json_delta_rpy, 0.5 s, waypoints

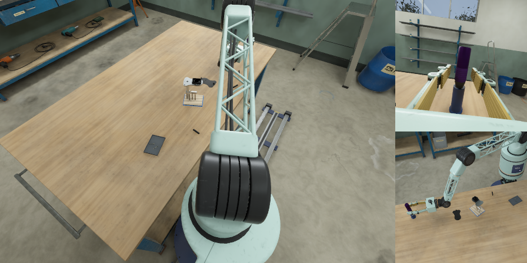R 421 -1159 141, 1 -100 2, -100 -1 0, 69. Base. Camera 19 149 825, 31 -49 -81, -84 -54 0

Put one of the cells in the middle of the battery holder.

{"arm": {"position": {"x": 0.3, "y": 8.5, "z": -0.4}, "rotation": {"roll": 0.1, "pitch": 0.1, "yaw": -0.4}, "grip": 0.40}, "base": {"forward": 0.2, "left": -0.4, "turn_left": 0.0}}
